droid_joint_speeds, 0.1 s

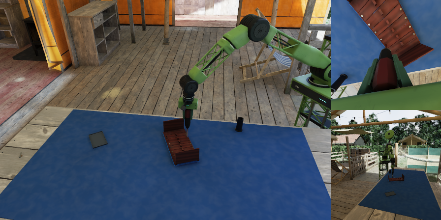R joints 6 57 75 0 47 118, 1029 -108 165, 0 0 -100, 83 -56 0, 34. Torso joints 727. Base. Camera 1643 1026 1097, -32 -77 -56, -92 40 -3

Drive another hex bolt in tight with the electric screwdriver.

[0.00, 0.01, 0.00, 0.00, -0.01, 0.00, 0.99, 0.000, 0.000, 0.000, 0.00]
